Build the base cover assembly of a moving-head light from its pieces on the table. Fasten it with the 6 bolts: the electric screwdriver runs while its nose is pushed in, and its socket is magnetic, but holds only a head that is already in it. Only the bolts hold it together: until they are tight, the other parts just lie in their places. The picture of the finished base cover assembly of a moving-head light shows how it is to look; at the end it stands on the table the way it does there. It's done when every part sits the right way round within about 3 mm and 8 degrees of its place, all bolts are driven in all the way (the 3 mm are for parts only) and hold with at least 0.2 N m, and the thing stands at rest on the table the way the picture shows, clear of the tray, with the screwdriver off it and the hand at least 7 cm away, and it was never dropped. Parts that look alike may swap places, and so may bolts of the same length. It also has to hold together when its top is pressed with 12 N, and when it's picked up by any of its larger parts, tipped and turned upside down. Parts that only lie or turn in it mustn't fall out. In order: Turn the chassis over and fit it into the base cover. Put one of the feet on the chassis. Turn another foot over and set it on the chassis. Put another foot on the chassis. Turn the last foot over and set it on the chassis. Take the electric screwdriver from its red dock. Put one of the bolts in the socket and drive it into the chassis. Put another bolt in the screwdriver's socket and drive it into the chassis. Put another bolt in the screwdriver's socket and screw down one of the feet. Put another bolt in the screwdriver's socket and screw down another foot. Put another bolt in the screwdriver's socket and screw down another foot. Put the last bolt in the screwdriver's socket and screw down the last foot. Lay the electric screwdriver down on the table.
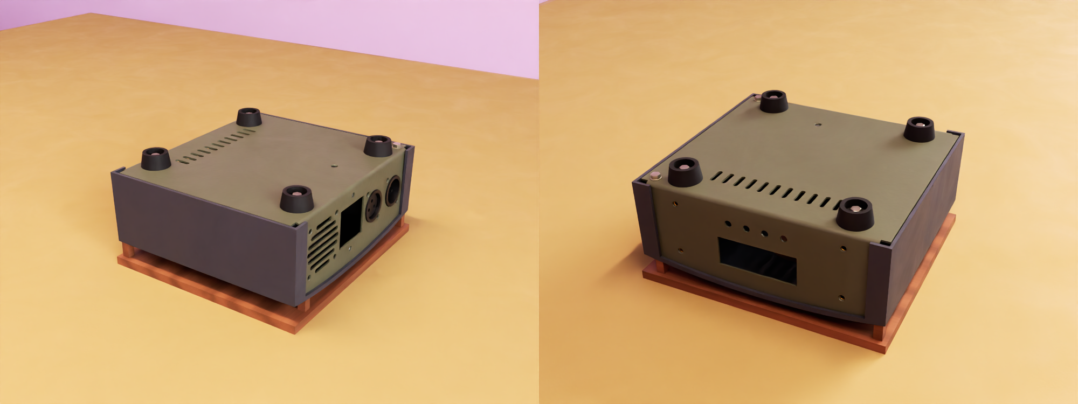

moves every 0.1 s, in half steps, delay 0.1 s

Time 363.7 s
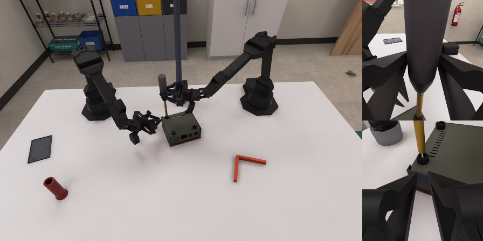C546 R474678425567544559565503424014 L477644433401512509509500600034

hold
hold
hold
hold
hold
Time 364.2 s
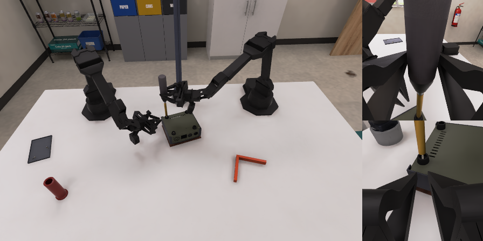C546 R474678425567544559565503424014 L477644433401511509509499600034

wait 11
L503486501
L502486499
L498478501
L494472501
L496472505
L499474503500500504500
L501474497
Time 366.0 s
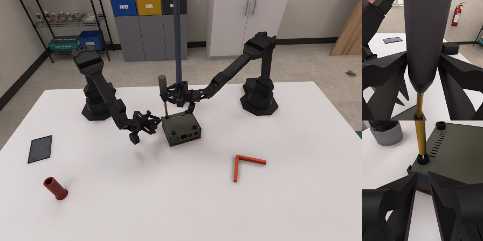C546 R474678425567544559565503424014 L477645433401512509509499600034

L501476495
L502472496
L503470501
L502468503
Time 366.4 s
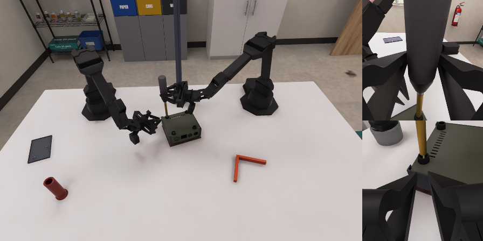C546 R474678425567544559565503424014 L477645432401512509509499600034

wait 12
L502470503
L500478504
L499484505
hold
hold
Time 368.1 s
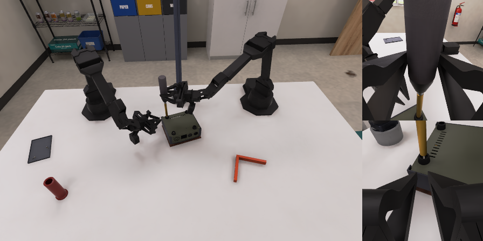C546 R473678425567544559565503424014 L477645432401512508508499600034

hold
hold
hold
hold
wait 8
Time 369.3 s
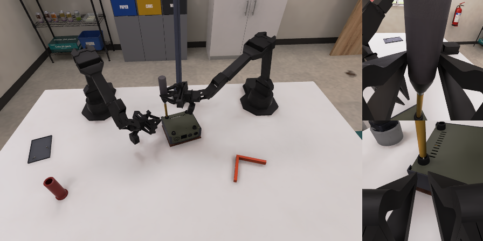C546 R473678425567544559565503424014 L477646433401512508508499600034

L499482505
L497484506
L497486506
L499486505
L501484502
L503484501
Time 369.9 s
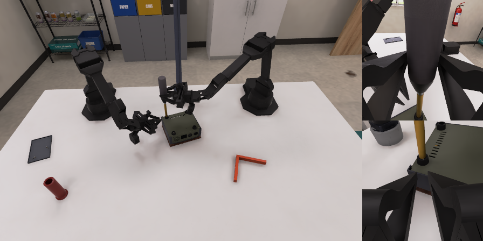C546 R473678425567544559565503424014 L477646433401512508508499600034

hold
hold
L503484501
hold
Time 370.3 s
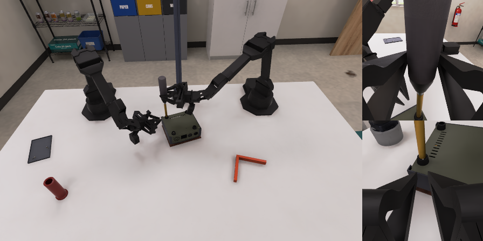C546 R473678425567544559565503424014 L477646433401511508508499600034

hold
hold
hold
hold
hold
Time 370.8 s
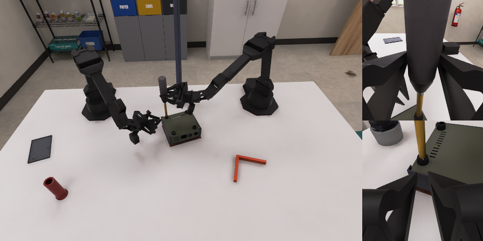C546 R473678425567544559565503424014 L477646433401511509509499600034

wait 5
L499484498
L500486496
L507504496
L514520496
L510524497
L503522498
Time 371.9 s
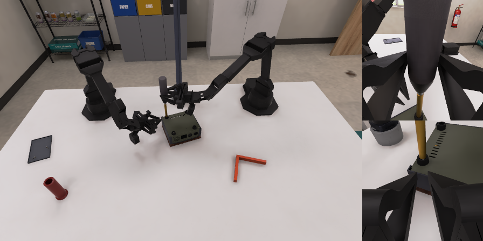C546 R473678425567544559565503424014 L477647432401510509509499600034

hold
hold
hold
hold
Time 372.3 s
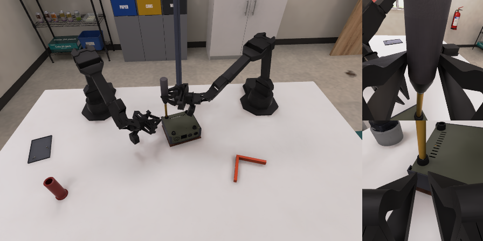C546 R473678425567544559565503424014 L478647432401508508508499600034

hold
hold
hold
hold
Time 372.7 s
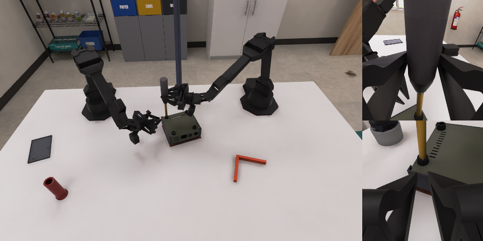C546 R473678425567544559565503424014 L478647432401508508508498600034

hold
hold
hold
hold
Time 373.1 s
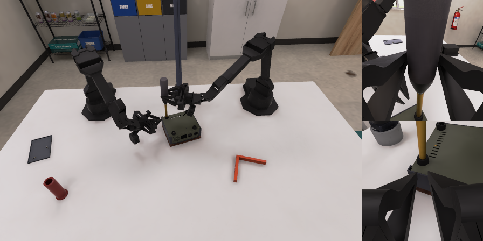C546 R473678425567544559565503424014 L478647432401508508508498600034

hold
hold
hold
hold
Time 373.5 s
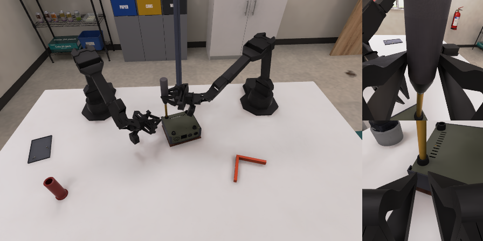C546 R473678425567544559565503424014 L478648432401508508508498600034

hold
hold
hold
hold
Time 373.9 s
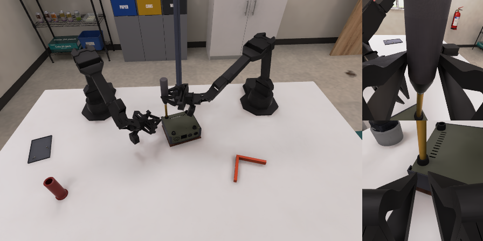C546 R473678425567544559565503424014 L478648432401508508508498600034

hold
hold
hold
hold
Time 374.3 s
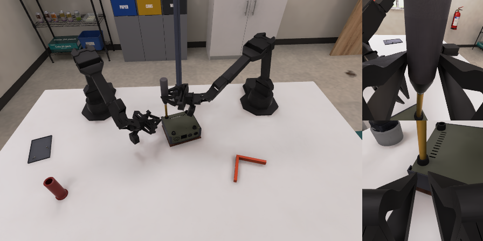C546 R473678425567544559565503424014 L478648432401508508508498600034

hold
hold
hold
hold
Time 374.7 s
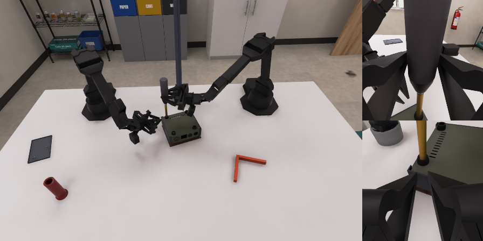C546 R473678425567544559565503424014 L478648432401508508508498600034

hold
hold
hold
L500512500
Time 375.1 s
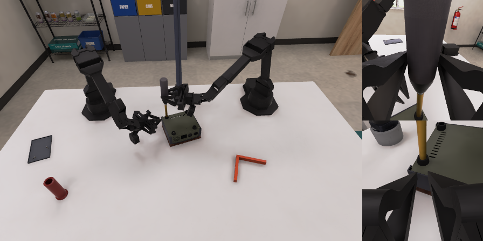C546 R473678425567544559565503424014 L478648432401508509508498600034

R501472497
R492464486493500495500
R478454474490502494497
R447446464486504496500
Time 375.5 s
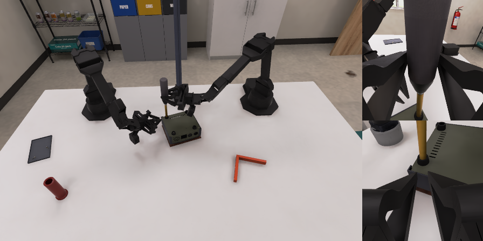C546 R473678425567544559565503424014 L478648432401508509508498600034

R416442456480506498500
R387450457474508503500
R367462459469512507500
R358470460467514510500
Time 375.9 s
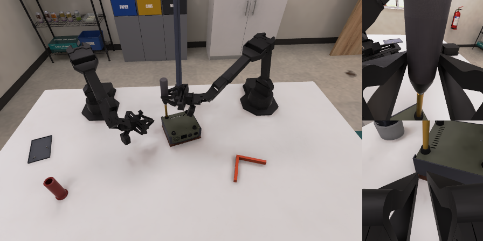C546 R463674420568548555563500422011 L478648432401508509508498600034

R353474459463514512500
R350480458462514515500
R350482461463514517500
R353486463466514517500
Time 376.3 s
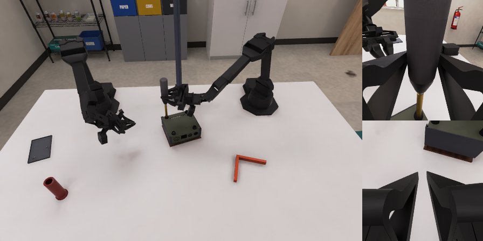C546 R441673413567561542558492419011 L478648432401508509508498600034

R356486464467514519500
R356490464468512521500
R354492465469512523500
R352494461470512524500
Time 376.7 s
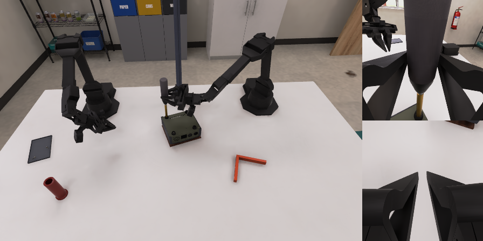C546 R419674407563573528554485417011 L478648432401508509508498600034

R349494456468512525500
R349502452472512528500
R348508445475512529500
R346510446479512528500
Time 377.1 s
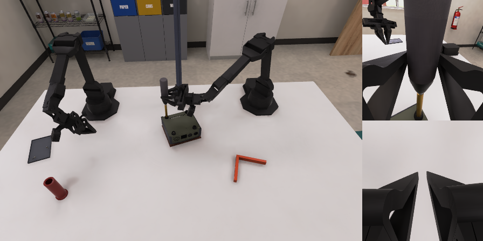C546 R397676402554583515552482416011 L478648432401508509508498600034

R342514448482512529500
R343516453485512530500
R344516455486510531500
R345518456486510531500
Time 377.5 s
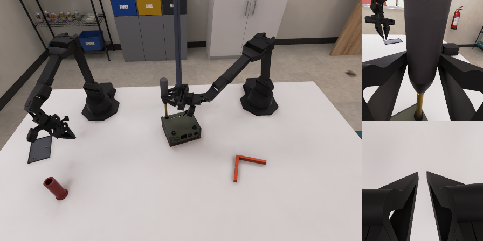C546 R374678395541591505549482415011 L478648432401508509508499600034

R344520459489510532500
R344522459491510533500
R344522459493510532500
R347524460494508534500
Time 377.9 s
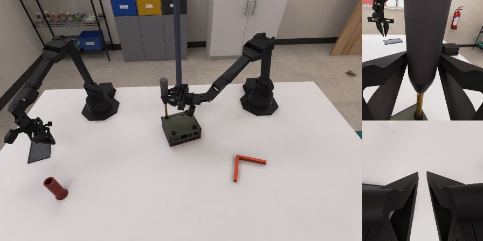C546 R352682389526596498548486413011 L478648432401508509508499600034

R352526461495508531500
R374528467497506527500
R400532472499506519500
R433532481501504513500
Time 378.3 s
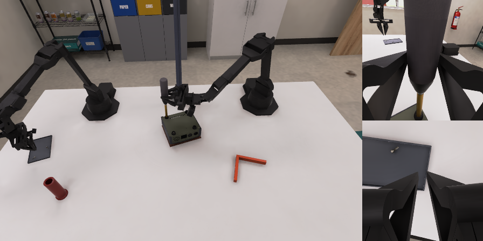C546 R330687384511599496546492411011 L478648432401508509508499600034

R460532487
R480530493
R489526497
R496520500
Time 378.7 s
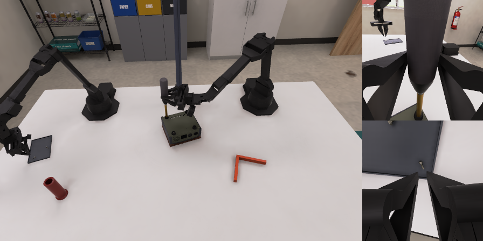C546 R323693383506600498545495411011 L478648432401509509508499600034

hold
hold
hold
hold
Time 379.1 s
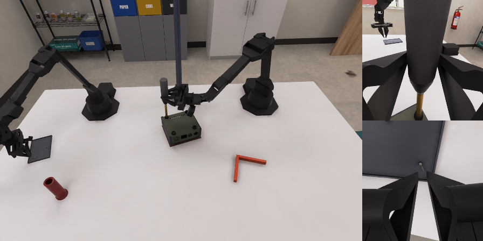C546 R322695383506600497545495411011 L478648432401509509508499600034

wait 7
L500508500
R498502501 L500494500498500501500
R497508502 L501476497498500504500
R498514504 L502448499496500509500
R497522502 L504420500493500516500
R498524501 L505408501
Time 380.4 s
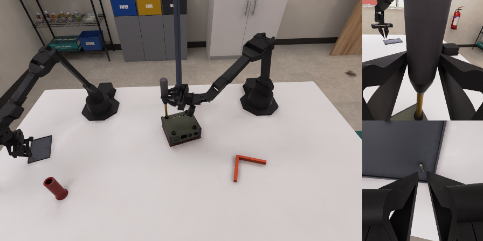C546 R323697383506600497544495411011 L478648432401508509508498600034

R498522501 L506402503
R498518501 L507390505
R500512500500500500497 L511378503
R500508500500500500507 L511374503
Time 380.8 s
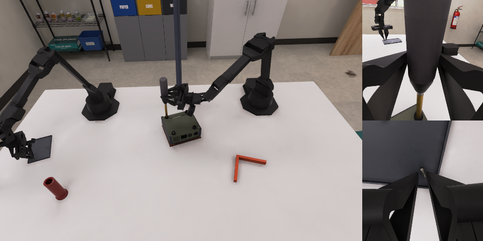C546 R323700383506600497544495411011 L478647432401509509509498600034

R498504501500500500497 L509388504
R498504501498500501497 L508404502
hold
hold
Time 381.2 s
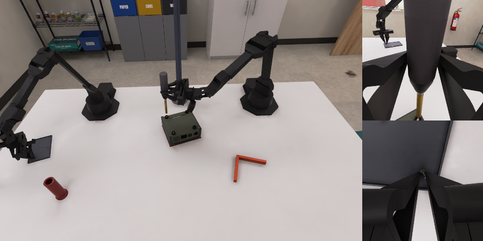C546 R323701383506600497544495410008 L478640432401508509509499600034

R498502501500500500507
R497498499500500500497
R497498499500500500497
hold
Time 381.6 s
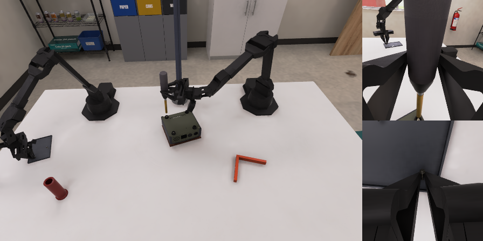C546 R323702384506600497544495410003 L478640432401508509509499600034

hold
hold
R499498498498500501507
hold
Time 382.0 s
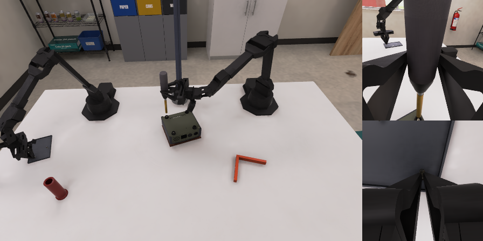C546 R323702384506600497544495410002 L478640432401508509509499600034

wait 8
R498492497
R496470493495500503500
R498446489490500503500
R518428492491500501500
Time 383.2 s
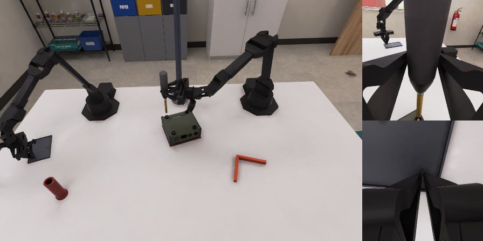C546 R323702384506600497544495410002 L478639432401508509509499600034

R542414492488500495500
R575410493484500488500
R607418497483500480500
R632426499483500475500
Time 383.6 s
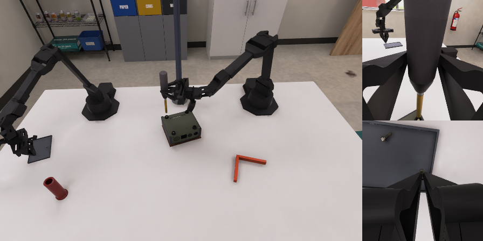C546 R330695384511599495543490410002 L478639432401508509509499600034

R646432500484500472500
R652436502485500470500
R654438502486500469500
R653438503487500466500
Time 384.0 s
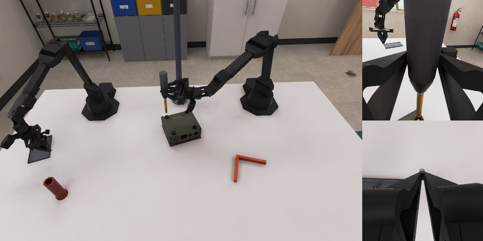C546 R351688384527596490541479411002 L478639432401508509509499600034

R654440505490500467500
R654442505491500466500
R655446507493500465500
R656446509495498464500
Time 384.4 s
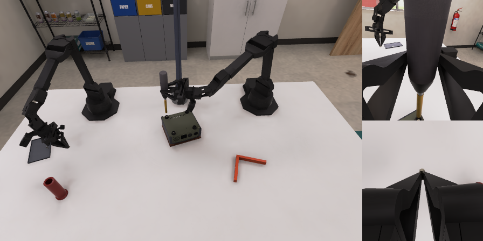C546 R374683385544589487535470411002 L478639432401508509509499600034

R656446509497498463500
R657448510499498463500
R654452510501498462500
R653460508507498464500
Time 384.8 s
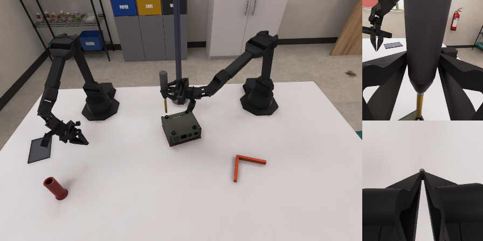C546 R397678387561579489529465411002 L478639432401508509509499600034

R650468503509500464500
R652468499511500463500
R652470499511498463500
R652468499514498464500 L508428502
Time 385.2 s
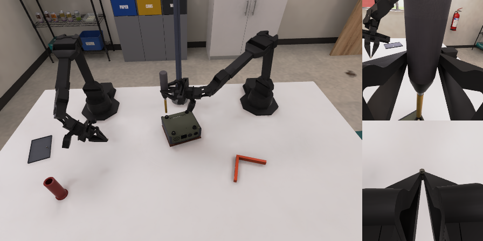C546 R420674388575566494523466409002 L478639432401508509509499600034

R652468499514498464500 L509428499
R653468501517498465500 L518424492494496513500
R654470502517496465500 L528416481494494513500
R654472502519496466500 L548392460492490514500
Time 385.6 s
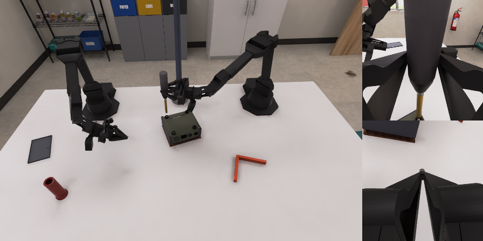C546 R442670389585552500519470406002 L478639432401508509509499600034

R654472502521496465500 L568372442492488514500
R654472505524494465500 L585360427490484515500
R654472505524494465500 L596354418490482515500
R652472506526492466500 L603354414488482516500
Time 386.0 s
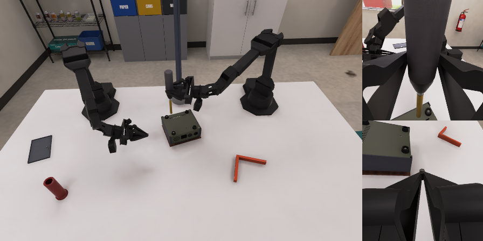C546 R465667390593536508516478404002 L487631422400508502502499600034

R652472506527492468500 L604360412487480514500
R653472508527490468500 L605372413486480513500
R653470508528490469500 L602386417486480513500
R649472510528490469500 L591402430488484512500
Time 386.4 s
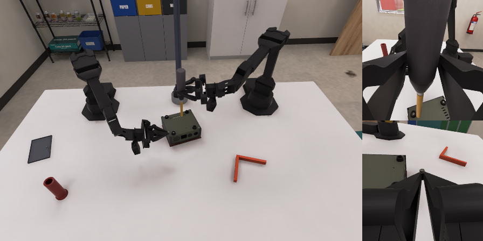C546 R488665391597519516518491402002 L501620407401507492492500600034

R638474510528490472500 L574422445488486512500
R610474510522492478500 L551460461492492507500
R579470509516494484500 L529494471498494504500
R551466505 L516502484499498503500
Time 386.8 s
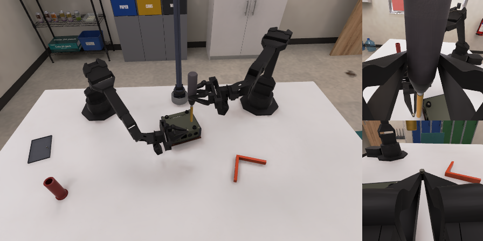C546 R507663392597505522522503402002 L510618397401506485485501599034

R532458502 L507506492
R519444501496500493500 L504502495
R510430501492500491500
R505426501
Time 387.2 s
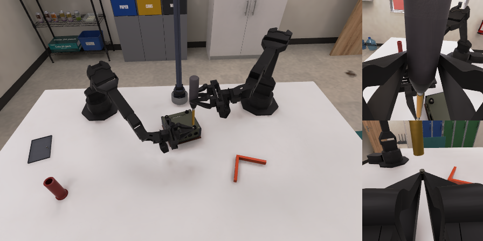C546 R512661393597502523523506403002 L511620395401507484484501599034

R504424502
R502426503490500492500
hold
hold
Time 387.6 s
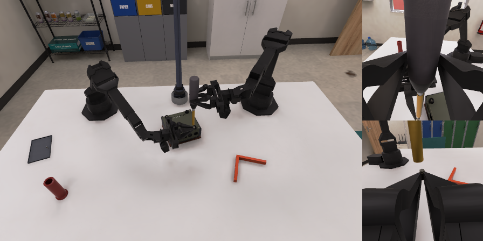C546 R512660393597502523523506403002 L511621395401507484484500599034

hold
hold
hold
hold
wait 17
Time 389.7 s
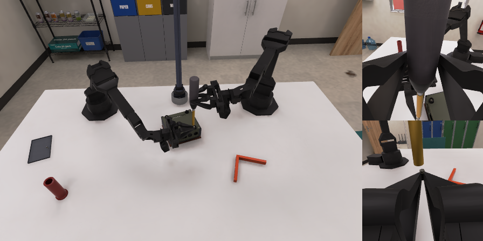C546 R513659393597502523523505403002 L511621395401507484484500599034

L504482500
L507486500
L509490499
L511492498
hold
L507488500
hold
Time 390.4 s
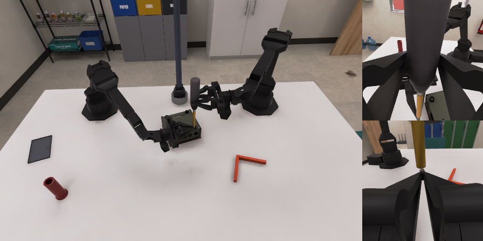C546 R513659393597502523523505403002 L512622395402507484484501599034

hold
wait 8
L505484501
hold
L505488501
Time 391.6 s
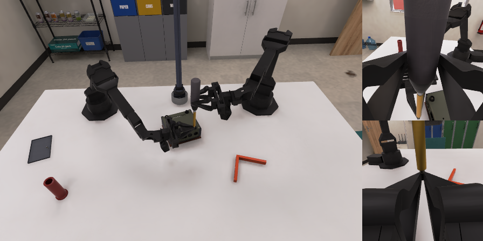C546 R513659393597502523523505403002 L513622395402507484484500599034

L505488501
L502488499
L502490496
L507510500
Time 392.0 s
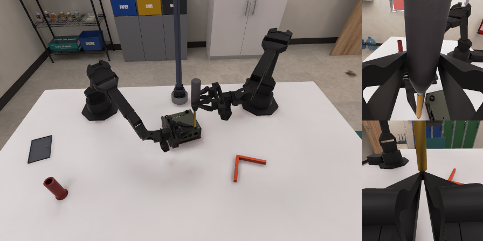C546 R513659393597502523523505403002 L513623395401507484484500599034

L513526502
L510528501
L503524498
R501430502493502488507 L504516495
